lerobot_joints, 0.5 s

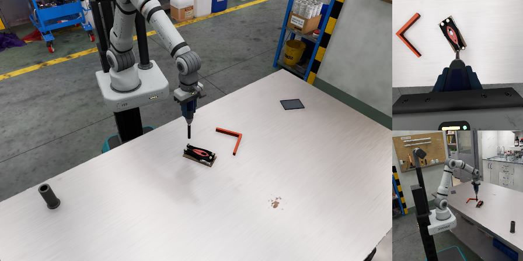R joints -18 20 103 0 57 3, 542 159 237, 1 1 -100, 26 -97 0, 34. Torso joints 455. Base. Camera 1333 -184 979, -64 31 -70, 41 91 2
{"j1.pos": -18.1, "j2.pos": 20.0, "j3.pos": 102.5, "j4.pos": 0.5, "j5.pos": 56.8, "j6.pos": 3.1, "grip.pos": 31, "t1.pos": 455.0, "forward.pos": 0.0, "left.pos": 0.0, "turn_left.pos": 0.0}

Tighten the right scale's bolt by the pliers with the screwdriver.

{"j1.pos": -18.2, "j2.pos": 20.3, "j3.pos": 103.9, "j4.pos": 0.5, "j5.pos": 55.1, "j6.pos": 3.1, "grip.pos": 0, "t1.pos": 455.1, "forward.pos": -0.2, "left.pos": 0.0, "turn_left.pos": 0.0}
